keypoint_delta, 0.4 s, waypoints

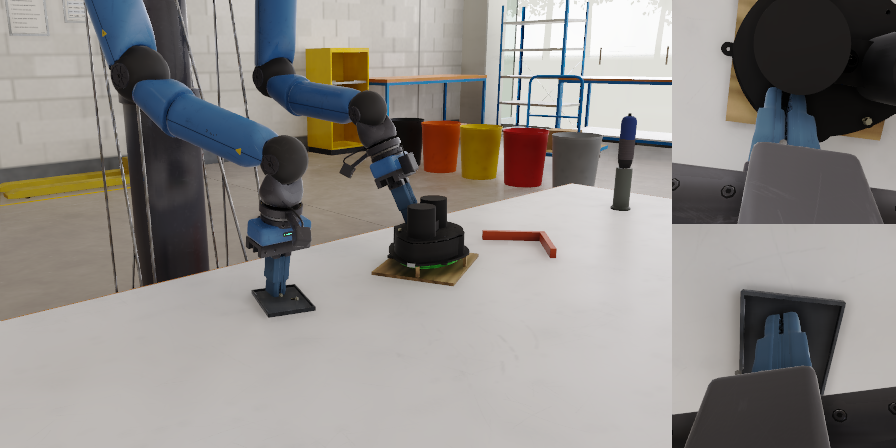R -106 372 1012, -11 98 14, 80 0 60, 2. L 145 303 1221, 38 90 -20, -44 -1 -90, 6. Base. Camera 389, 0 25 97, 100 1 0

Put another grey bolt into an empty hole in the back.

R500499500503500504496500499 L501501499493500488506500515 B500500500
